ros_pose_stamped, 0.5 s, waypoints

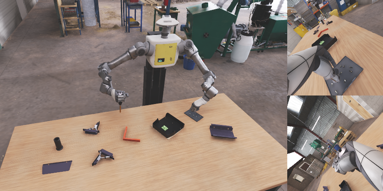R 584 -471 1080, 35 94 1, 94 -35 0, 0, tips 22 61 117, 21 38 77, 6 37 77, -10 33 71. L 593 121 815, -9 -1 -100, -10 100 0, 0, tips 18 -38 122, 19 -63 124, 7 -47 79, -11 -44 71. Base. Camera 1674 -729 1892, -77 26 -58, 29 95 4
right_pose: {position: {x: 0.5841, y: -0.4710, z: 1.0795}, orientation: {x: -0.578, y: -0.403, z: -0.582, w: 0.405}}
right_gripper: {position: 0.0000}
right_thumb: {thumb_x: 0.0218, thumb_y: 0.0609, thumb_z: 0.1168}
right_index: {index_x: 0.0212, index_y: 0.0376, index_z: 0.0772}
right_middle: {middle_x: 0.0058, middle_y: 0.0369, middle_z: 0.0766}
right_ring: {ring_x: -0.0097, ring_y: 0.0332, ring_z: 0.0706}
left_pose: {position: {x: 0.5929, y: 0.1214, z: 0.8150}, orientation: {x: 0.049, y: -0.998, z: 0.001, w: 0.045}}
left_gripper: {position: 0.0002}
left_thumb: {thumb_x: 0.0177, thumb_y: -0.0385, thumb_z: 0.1219}
left_index: {index_x: 0.0187, index_y: -0.0630, index_z: 0.1236}
left_middle: {middle_x: 0.0068, middle_y: -0.0467, middle_z: 0.0794}
left_ring: {ring_x: -0.0109, ring_y: -0.0437, ring_z: 0.0712}
base: {forward: 0.0000, left: 0.0000, turn_left: 0.000}

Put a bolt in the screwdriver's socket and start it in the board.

right_pose: {position: {x: 0.5841, y: -0.4709, z: 1.0800}, orientation: {x: -0.581, y: -0.405, z: -0.580, w: 0.403}}
right_thumb: {thumb_x: 0.0242, thumb_y: 0.0708, thumb_z: 0.1114}
right_index: {index_x: 0.0219, index_y: 0.0486, index_z: 0.0592}
right_middle: {middle_x: 0.0068, middle_y: 0.0479, middle_z: 0.0596}
right_ring: {ring_x: -0.0098, ring_y: 0.0453, ring_z: 0.0552}
left_pose: {position: {x: 0.5928, y: 0.1225, z: 0.7893}, orientation: {x: 0.040, y: -0.998, z: 0.005, w: 0.043}}
left_gripper: {position: 0.0007}
left_thumb: {thumb_x: 0.0174, thumb_y: -0.0382, thumb_z: 0.1220}
left_index: {index_x: 0.0188, index_y: -0.0630, index_z: 0.1235}
left_middle: {middle_x: 0.0068, middle_y: -0.0468, middle_z: 0.0800}
left_ring: {ring_x: -0.0109, ring_y: -0.0437, ring_z: 0.0709}
base: {forward: 0.0000, left: 0.0001, turn_left: 0.000}
